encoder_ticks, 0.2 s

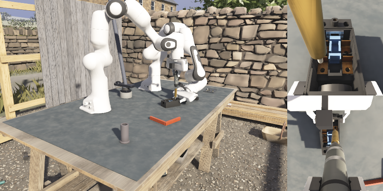R joints 14 5 31 129 -4 47 -14, 435 15 232, 2 0 -100, 88 -47 1, 31. L joints 20 36 1 126 75 67 20, 438 53 39, -42 -80 -43, -89 46 0, 60. Camera 1057 -1378 490, -52 81 -27, 84 54 2
2206,2106,2406,3516,2000,2578,1893,31,2277,2454,2056,3481,2900,2813,2272,60

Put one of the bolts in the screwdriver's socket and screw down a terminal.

2211,2125,2404,3516,1980,2568,1910,0,2277,2454,2056,3481,2900,2813,2272,51
